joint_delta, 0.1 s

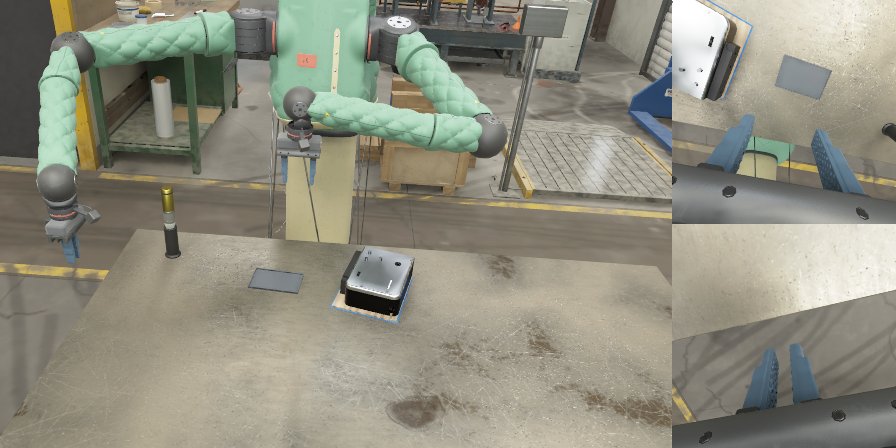R joints 88 61 -110 81 -88 68 -70, 826 -578 172, 0 0 -100, 100 0 0, 14. L joints 75 29 -78 117 80 -100 86, 633 -24 338, 0 0 -100, 0 -100 0, 60. Torso joints 800. Base. Camera 2036 102 1041, -86 -1 -51, -4 100 5

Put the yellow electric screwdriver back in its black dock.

R501500500500501501499500 L502553508512510502461500 T498 B500500500
